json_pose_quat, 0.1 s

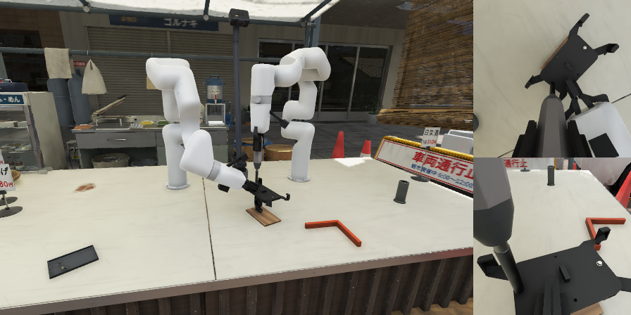R 402 -30 126, 0 90 -43, 100 1 0, 0. L 365 -1 283, 0 -1 -100, 87 -50 0, 30. Camera 1206 -245 491, -94 18 -29, 18 98 2
{"right": {"position": [0.402, -0.030, 0.126], "rotation": [0.376, -0.596, -0.601, -0.377], "gripper": 0.000}, "left": {"position": [0.365, -0.001, 0.283], "rotation": [0.002, 0.866, 0.499, -0.002], "gripper": 0.030}}

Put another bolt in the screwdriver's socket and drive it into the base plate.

{"right": {"position": [0.401, -0.031, 0.122], "rotation": [0.375, -0.598, -0.601, -0.374]}, "left": {"position": [0.365, 0.000, 0.277], "rotation": [0.001, 0.866, 0.499, -0.002], "gripper": 0.000}}
